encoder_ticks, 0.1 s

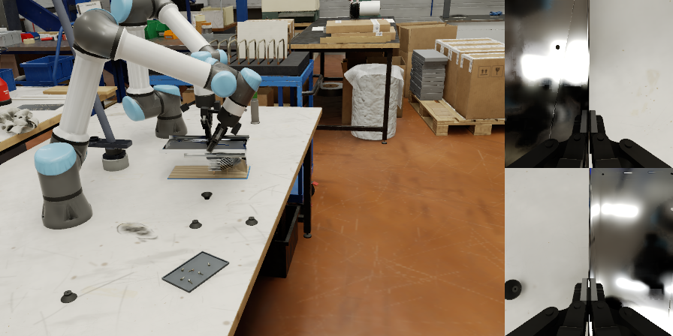R joints 23 23 92 84 82 12, 436 -73 135, -53 -7 -85, -15 99 1, 1. L joints 32 3 119 123 90 41, 375 63 137, 1 -1 -100, -15 99 -1, 1. Camera 982 -1584 703, -24 89 -38, 97 24 -4
2315,2308,3094,2999,2978,2189,1,2414,2085,3405,3447,3071,2510,1

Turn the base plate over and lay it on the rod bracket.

2315,2312,3100,3008,2983,2192,0,2414,2090,3410,3457,3072,2512,0
